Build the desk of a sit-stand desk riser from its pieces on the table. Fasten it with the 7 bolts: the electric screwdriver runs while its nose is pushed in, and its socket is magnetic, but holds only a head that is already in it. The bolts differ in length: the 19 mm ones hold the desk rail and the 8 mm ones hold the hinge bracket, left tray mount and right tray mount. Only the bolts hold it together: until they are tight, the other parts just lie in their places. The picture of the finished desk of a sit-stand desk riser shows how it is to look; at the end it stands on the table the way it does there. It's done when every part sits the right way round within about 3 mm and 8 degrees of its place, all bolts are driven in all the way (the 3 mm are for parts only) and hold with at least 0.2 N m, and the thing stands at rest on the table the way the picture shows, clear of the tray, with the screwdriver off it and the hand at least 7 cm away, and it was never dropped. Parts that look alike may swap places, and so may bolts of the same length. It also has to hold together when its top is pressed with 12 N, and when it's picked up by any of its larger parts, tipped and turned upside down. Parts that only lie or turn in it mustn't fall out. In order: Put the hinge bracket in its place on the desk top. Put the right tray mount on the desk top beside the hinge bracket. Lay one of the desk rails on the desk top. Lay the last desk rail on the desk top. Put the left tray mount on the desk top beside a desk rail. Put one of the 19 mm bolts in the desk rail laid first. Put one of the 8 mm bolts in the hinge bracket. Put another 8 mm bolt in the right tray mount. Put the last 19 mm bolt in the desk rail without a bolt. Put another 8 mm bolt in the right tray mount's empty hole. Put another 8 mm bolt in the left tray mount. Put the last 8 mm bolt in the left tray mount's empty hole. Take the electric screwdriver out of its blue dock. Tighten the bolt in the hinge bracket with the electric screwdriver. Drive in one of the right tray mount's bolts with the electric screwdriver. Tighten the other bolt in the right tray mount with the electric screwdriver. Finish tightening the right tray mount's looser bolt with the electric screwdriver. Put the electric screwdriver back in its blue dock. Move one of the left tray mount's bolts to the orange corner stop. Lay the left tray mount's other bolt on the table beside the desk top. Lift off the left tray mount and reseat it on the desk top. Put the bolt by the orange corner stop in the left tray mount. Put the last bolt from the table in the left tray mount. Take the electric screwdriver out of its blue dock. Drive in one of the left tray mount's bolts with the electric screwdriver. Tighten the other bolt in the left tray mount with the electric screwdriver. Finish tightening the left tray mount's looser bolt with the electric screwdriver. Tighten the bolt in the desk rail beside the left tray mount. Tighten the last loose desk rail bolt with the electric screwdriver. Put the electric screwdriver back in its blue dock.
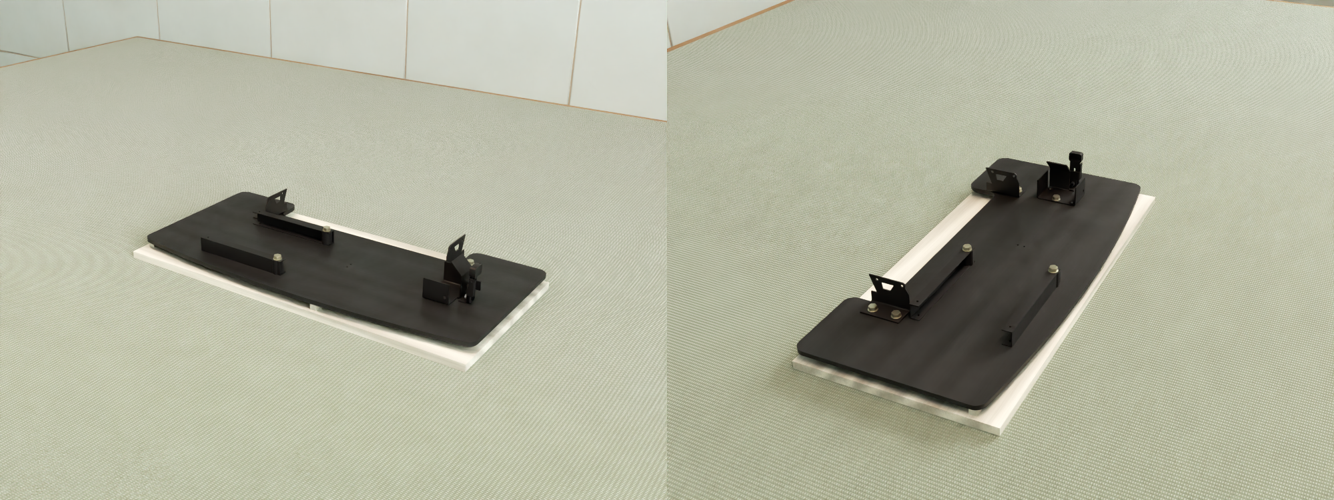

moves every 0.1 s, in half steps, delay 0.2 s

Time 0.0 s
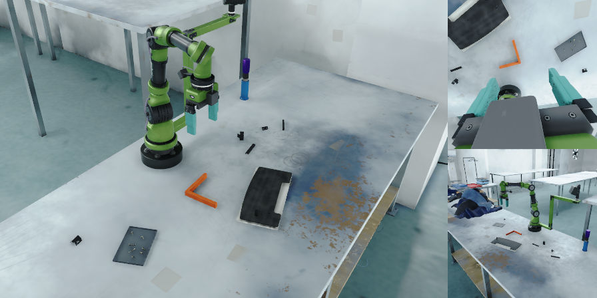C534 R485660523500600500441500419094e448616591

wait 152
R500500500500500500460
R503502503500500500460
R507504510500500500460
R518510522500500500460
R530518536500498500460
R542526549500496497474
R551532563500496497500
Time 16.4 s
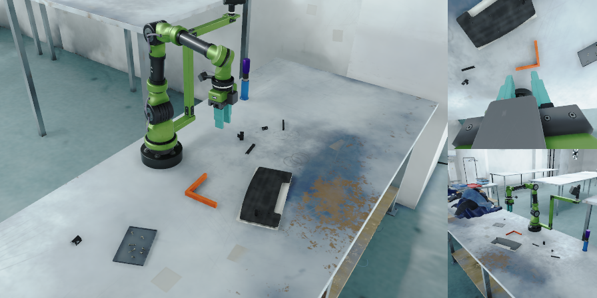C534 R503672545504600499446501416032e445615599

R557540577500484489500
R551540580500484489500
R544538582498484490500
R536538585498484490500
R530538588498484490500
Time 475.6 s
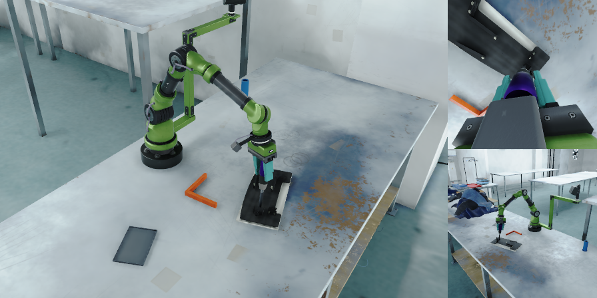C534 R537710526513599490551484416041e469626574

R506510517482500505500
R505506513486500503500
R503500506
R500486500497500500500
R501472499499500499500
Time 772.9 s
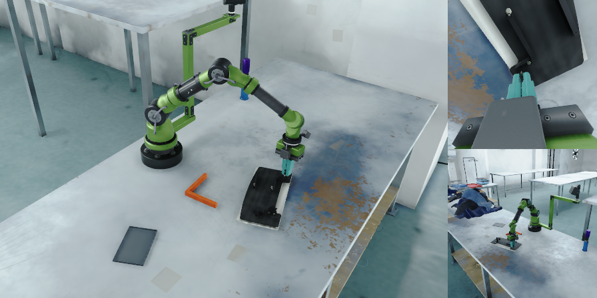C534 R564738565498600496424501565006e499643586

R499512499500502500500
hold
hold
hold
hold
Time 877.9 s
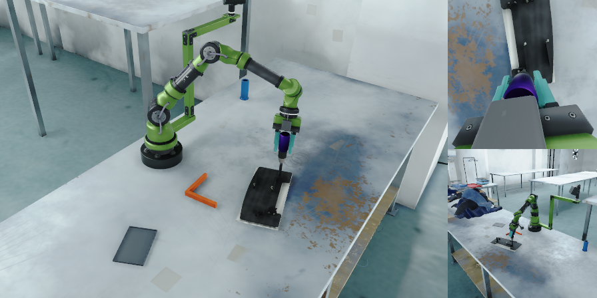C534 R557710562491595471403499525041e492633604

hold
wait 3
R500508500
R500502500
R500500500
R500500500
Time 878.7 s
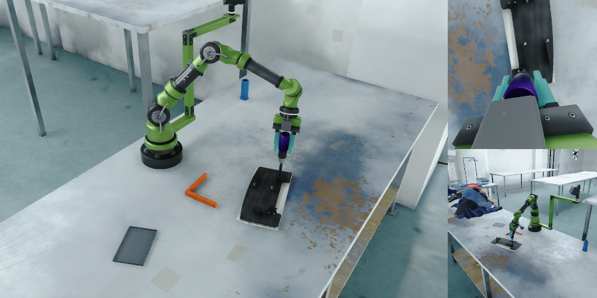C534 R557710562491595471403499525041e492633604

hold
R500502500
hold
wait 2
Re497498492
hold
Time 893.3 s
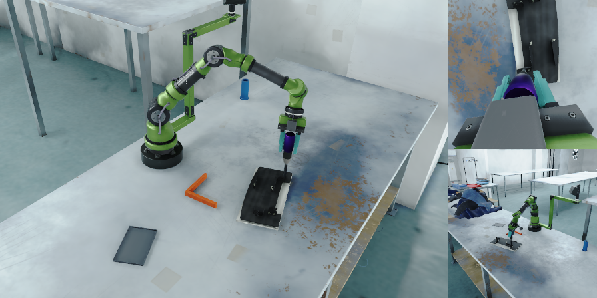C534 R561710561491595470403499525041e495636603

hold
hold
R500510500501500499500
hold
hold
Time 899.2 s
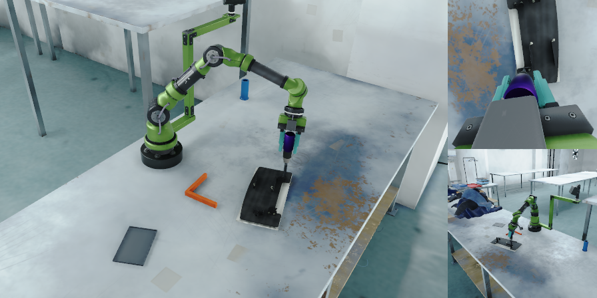C534 R561709561491595470403499525041e495635602

hold
hold
hold
hold
hold
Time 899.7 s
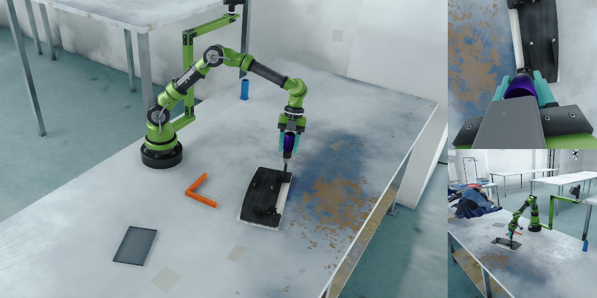C534 R561709561491595470403499525041e495635602

hold
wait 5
R501504501
R502506504500500500500
R502506510493500502500
R505506518486500503500
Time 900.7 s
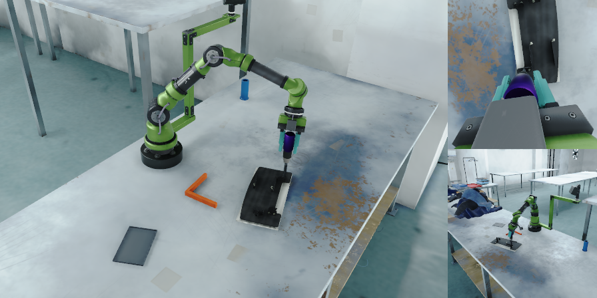C534 R561709561491595470403499525041e495635603

R508506524482500505500
R510506528478500507500
R510508531476500508500
R510510531475500507500
R508512529476500508500
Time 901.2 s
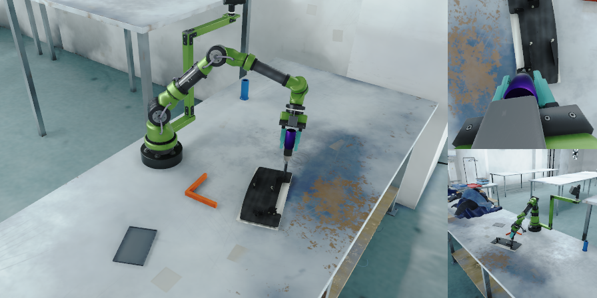C534 R563709566487589456403498525041e497638610

R508512527478500507500
R507512522482500505500
R505508518487498505500
R502502510494498503500
R500492503
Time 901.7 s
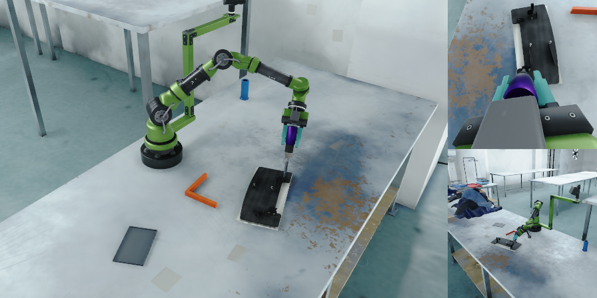C534 R565711573481575437404497526041e502647620

R500476500
R498464496501502499500
R491468486501508496500
R488476478501514493500
R488484478502516491500
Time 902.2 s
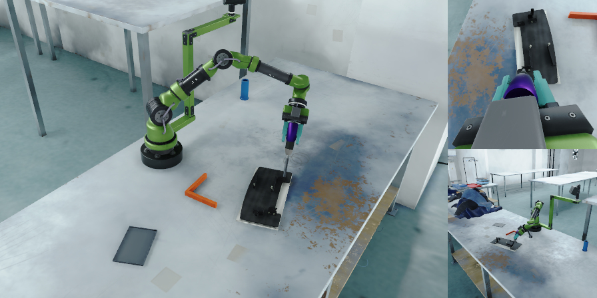C534 R565707575480574436403497526041e501646621

R489488482505516491500
R489490485505518491500
R489490482505520491500
R488490478507524490500
R485488475509528487500
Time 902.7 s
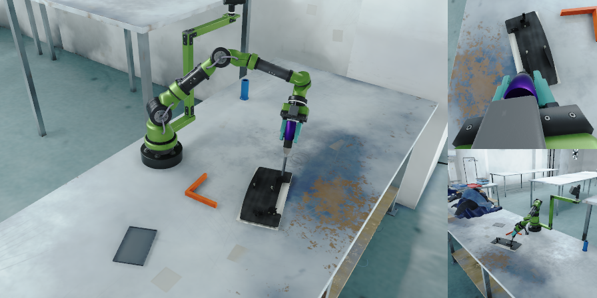C534 R562703569477578442408503540041e500643617

R483488474509530487500
R483488474509530487500
R485488472509530490500
R485490472509530490500
R485492472509532490500
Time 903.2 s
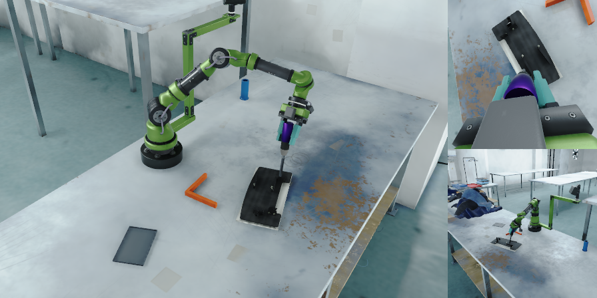C534 R558700562473585455423508563041e500641611

R485490472511532491500
R485492472511532491500
R483492471511532494500
R482492470511532494500
R482492470511532494500
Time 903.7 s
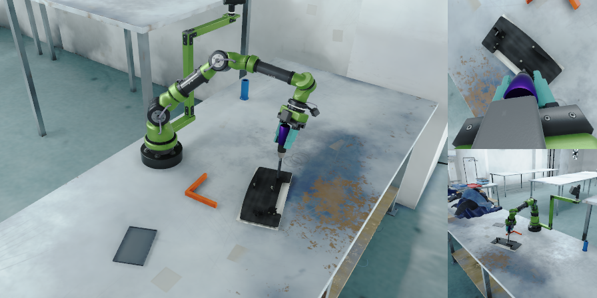C534 R553698555470592473447507584041e500641602

R483490471511528494500
R483492474508520497500
R487494482504510498500
R491496489
hold
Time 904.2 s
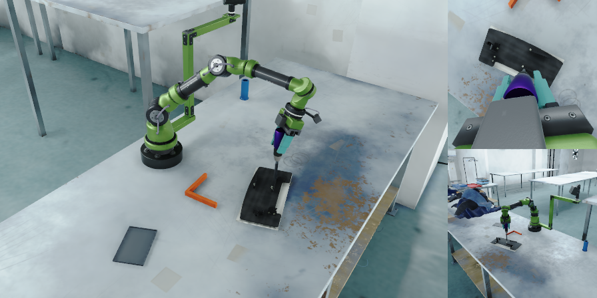C534 R548696547470595491471500596041e500642593

hold
hold
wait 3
R500498500500502500500
hold
hold
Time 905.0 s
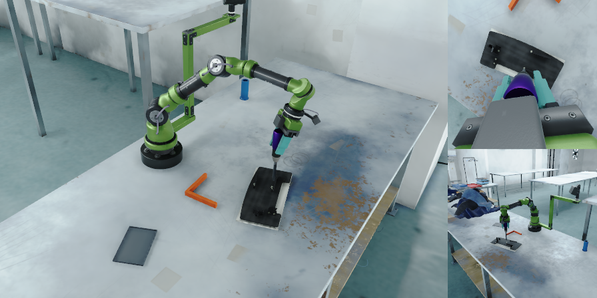C534 R547696545470595492472499596041e499641593

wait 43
R500500500
R499502499
R497502500
R497504500
R499510501
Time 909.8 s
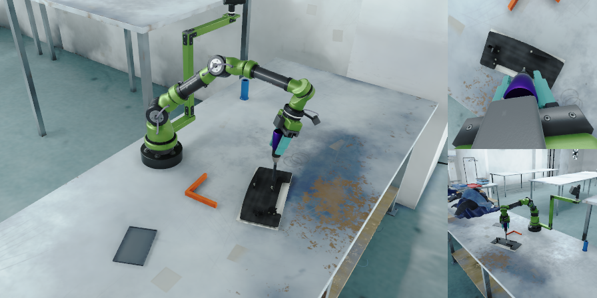C534 R547696545470595492473499596041e499641592

R499516501
R500520500
R500520500
R499514501
R500506500
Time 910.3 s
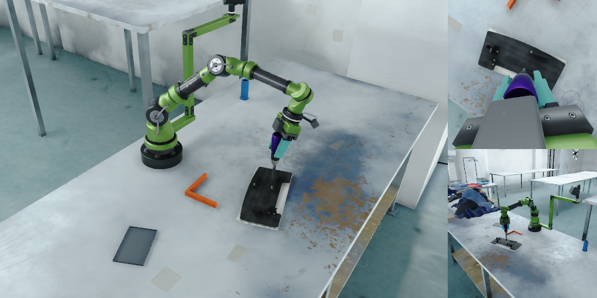C534 R547701545470595492473499596041e500641593

R500502500
R500502500
hold
R500500500
R500502500
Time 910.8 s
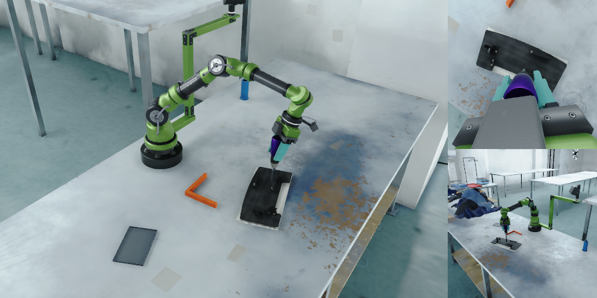C534 R547703545470595492473499596041e500641594

hold
R500500500
R500500500
hold
R503498500
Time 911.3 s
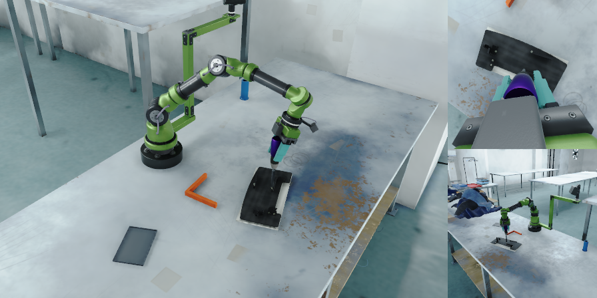C534 R546703545470595492473499596041e500642594

hold
R503498500
hold
hold
R500500500
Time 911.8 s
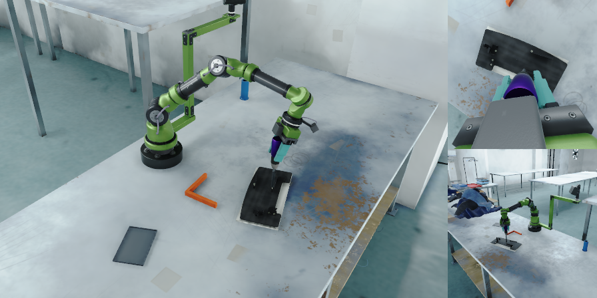C534 R547703545470595492473499596041e500642593

hold
R500500500
R500500500
R500500500
R501500501
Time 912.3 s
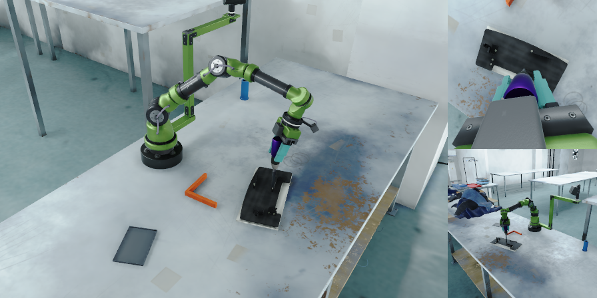C534 R547704545470595492473499596041e500642593

R501502499
hold
R500498500
R500498503
hold
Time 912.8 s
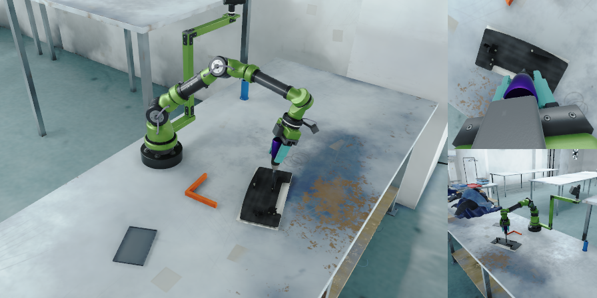C534 R547704545470595492473499596041e501642593

R499498501
hold
R499498499
R500498497
hold
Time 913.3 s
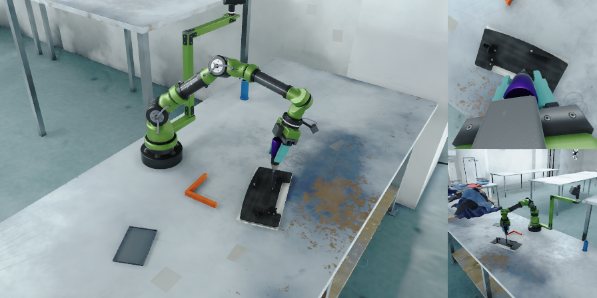C534 R547704545470595492473499596041e500642594

hold
R501498501
R501500501
hold
R500500500
R500500500
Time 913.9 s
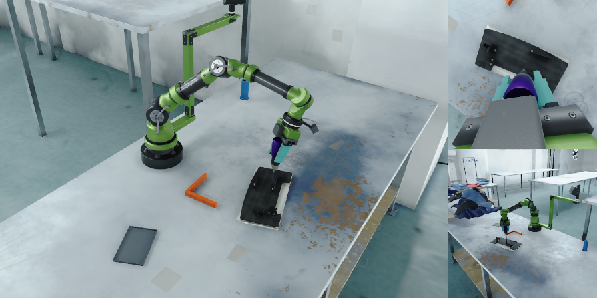C534 R547704545470595492473499596041e500642593

R500502500
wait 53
R499506501
R499510501
R500510500
R500510500
hold
hold
hold
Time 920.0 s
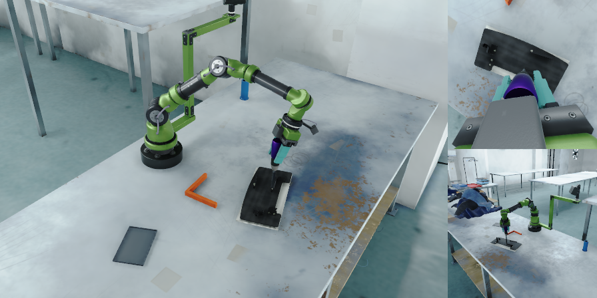C534 R547705545470595492473499596041e501643593

hold
R500508500
hold
hold
hold
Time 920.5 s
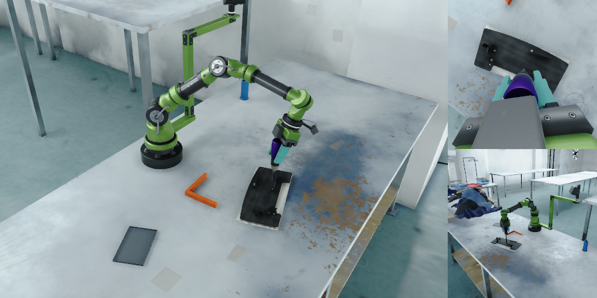C534 R547706545470595492473499596041e501642593

hold
hold
hold
hold
hold
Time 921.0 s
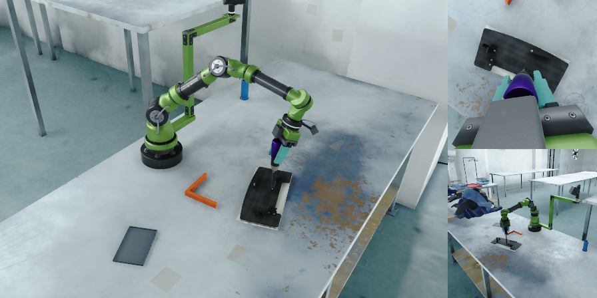C534 R547706545470595492473499596041e501642594

hold
hold
hold
hold
R500504500
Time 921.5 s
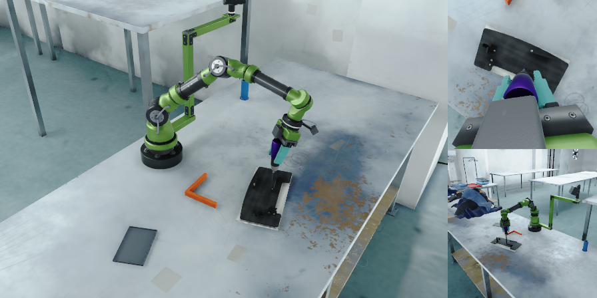C534 R547706545470595492473499596041e501642594

R500498500
R500496500
hold
hold
hold
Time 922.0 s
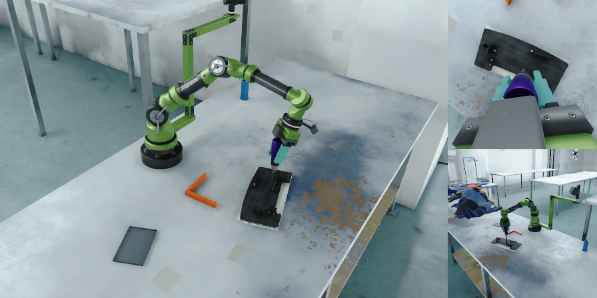C534 R547705545470595492473499596041e501642594

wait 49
R500502500
R500506500
R500508500
R500510500
R500510500
R500510500
hold
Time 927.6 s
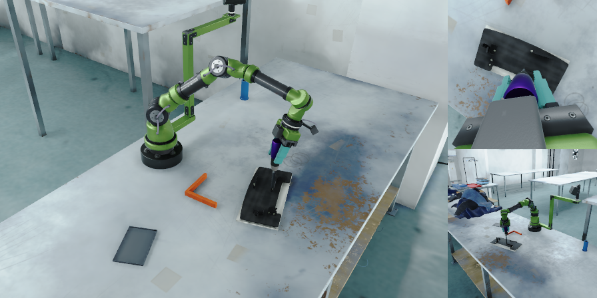C534 R547706545470595492473499596041e501642594

hold
hold
R500508500
hold
hold
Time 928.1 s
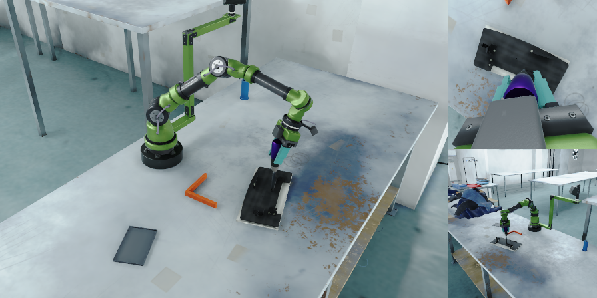C534 R547706545470595492473499596041e501643594

R500508500
hold
hold
R500508500
hold
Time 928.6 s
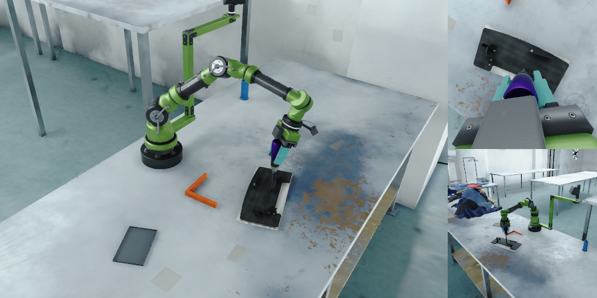C534 R547706545470595492473499596041e501643594

hold
R500508503
hold
R500508503
R500508503
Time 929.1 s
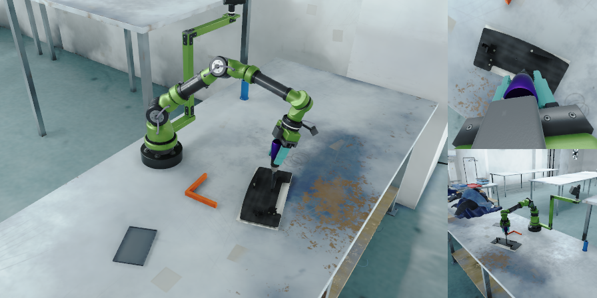C534 R547707545470595492473499596041e501643594

R502508504
hold
hold
R500508503
hold
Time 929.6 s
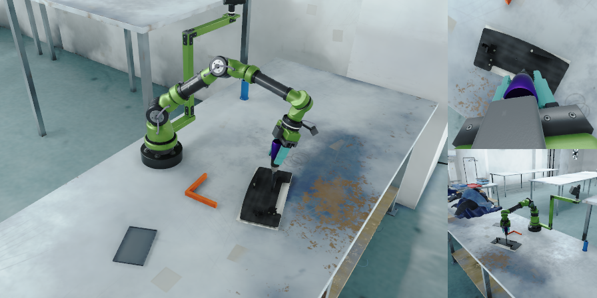C534 R547707546470595492473500596041e501643594

hold
hold
hold
R500508503
hold
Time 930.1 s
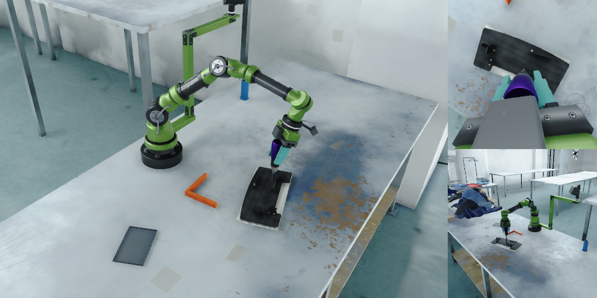C534 R547707546470595492473500596041e501643594

R500508503
hold
hold
R502508504
hold
